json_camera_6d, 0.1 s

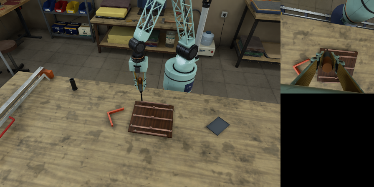R 4 -52 1404, 7 75 66, 98 7 -19, 30. Base. Camera 1120, 0 -71 -70
{"arm": {"position": [0.004, -0.052, 1.404], "rotation": [0.193, -0.660, 0.726, 0.978, 0.074, -0.192], "gripper": 0.030}, "base": [0.000, 0.000, 0.000]}

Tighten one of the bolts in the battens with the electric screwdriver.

{"arm": {"position": [0.005, -0.052, 1.403], "rotation": [0.193, -0.666, 0.721, 0.979, 0.082, -0.186], "gripper": 0.000}, "base": [0.000, 0.000, 0.000]}
